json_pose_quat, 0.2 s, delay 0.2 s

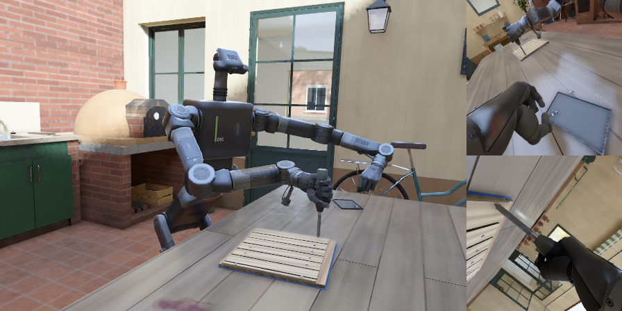R 644 -48 919, 75 -65 -9, 64 76 -14, 0, tips 35 63 103, 20 37 70, 6 35 70, -9 31 65, -22 30 63. L 445 483 828, -22 -13 -97, -24 97 -7, 4, tips 17 -33 106, 18 -61 108, 6 -43 74, -10 -40 66, -21 -39 59. Base. Camera 1284 -922 1198, -77 62 -14, 62 78 3
{"right": {"position": [0.644, -0.048, 0.919], "rotation": [0.613, 0.208, 0.709, -0.278], "gripper": 0.000, "thumb": [0.035, 0.063, 0.103], "index": [0.020, 0.037, 0.070], "middle": [0.006, 0.035, 0.070], "ring": [-0.009, 0.031, 0.065], "little": [-0.022, 0.030, 0.063]}, "left": {"position": [0.445, 0.483, 0.828], "rotation": [0.118, 0.118, -0.985, 0.052], "gripper": 0.004, "thumb": [0.017, -0.033, 0.106], "index": [0.018, -0.061, 0.108], "middle": [0.006, -0.043, 0.074], "ring": [-0.010, -0.040, 0.066], "little": [-0.021, -0.039, 0.059]}, "base": [0.000, 0.000, 0.000]}

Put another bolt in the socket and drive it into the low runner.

{"right": {"position": [0.645, -0.049, 0.913], "rotation": [0.611, 0.209, 0.711, -0.278], "thumb": [0.035, 0.065, 0.101], "index": [0.022, 0.046, 0.055], "middle": [0.006, 0.043, 0.057], "ring": [-0.010, 0.044, 0.053], "little": [-0.022, 0.041, 0.048]}}
